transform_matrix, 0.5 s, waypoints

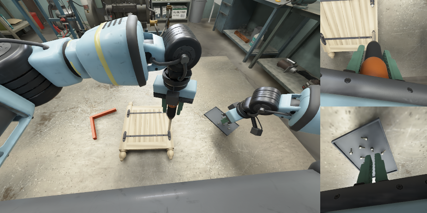R 461 -347 794, 24 7 -97, -30 95 0, 7. L 430 -67 956, 0 0 -100, -32 -95 0, 37. Base. Head -5 52. Camera 199 -7 1275, 61 -5 -79, -9 -100 0
right matrix: -0.924 -0.297 0.241 0.461 -0.289 0.955 0.071 -0.347 -0.251 -0.004 -0.968 0.794; gripper: 0.007
left matrix: 0.946 -0.323 0.000 0.430 -0.323 -0.946 0.000 -0.067 0.000 0.000 -1.000 0.956; gripper: 0.037
base: 0.000 0.000 0.000
head: -0.087 0.906

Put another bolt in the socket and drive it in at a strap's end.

right matrix: -0.933 -0.267 0.243 0.461 -0.259 0.964 0.064 -0.347 -0.251 -0.003 -0.968 0.775; gripper: 0.009
left matrix: 0.946 -0.323 0.000 0.431 -0.323 -0.946 0.000 -0.067 0.000 0.000 -1.000 0.949; gripper: 0.000
